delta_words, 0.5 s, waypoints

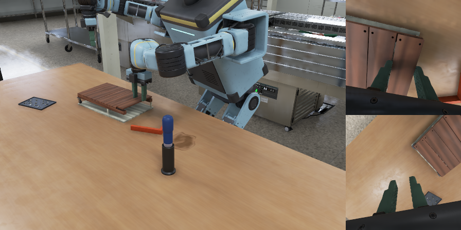R -396 364 1548, 0 100 0, 33 0 -94, 24. L -150 547 1293, -2 100 -3, 78 -1 -63, 42. Base. Camera 619, 0 44 90, 100 0 0

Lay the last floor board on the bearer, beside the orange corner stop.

L down 4 close 8 B500500500
